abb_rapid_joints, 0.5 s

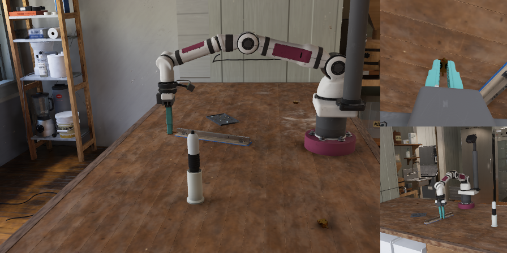R joints -7 68 40 -22 86 -28, 560 76 77, -1 5 -100, 16 -99 -5, 11. Camera 206 1356 516, 20 -93 -31, -98 -20 -4
MoveAbsJ [-6.6,67.8,39.8,-22.2,85.9,-28.4], vmax, fine, tool0;
g_MoveTo 10.9;

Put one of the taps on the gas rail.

MoveAbsJ [-0.6,67.7,38.9,-22.2,87.3,-57.0], vmax, fine, tool0;
g_MoveTo 7.2;
